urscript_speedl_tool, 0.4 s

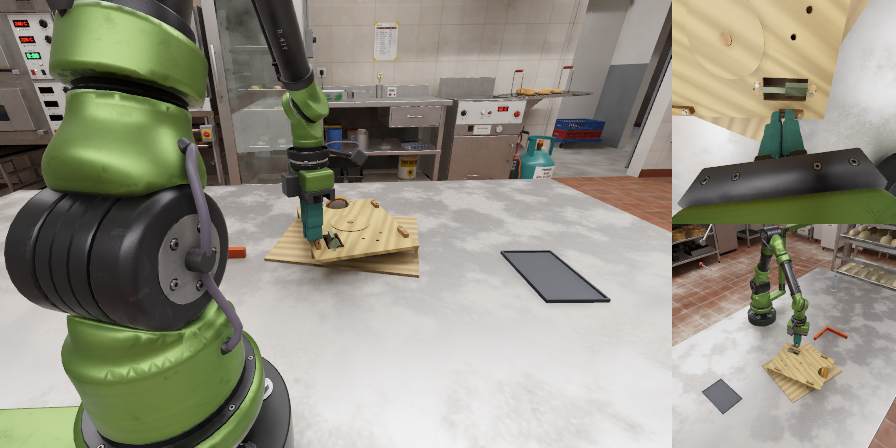R -46 255 509, 0 100 0, 45 0 -89, 6. Camera 314, -1 43 90, 100 1 0

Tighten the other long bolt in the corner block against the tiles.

speedl(in_tool([0.001, -0.003, 0.000, 0.00, 0.00, 0.35]), a=5)
rq_move(236)
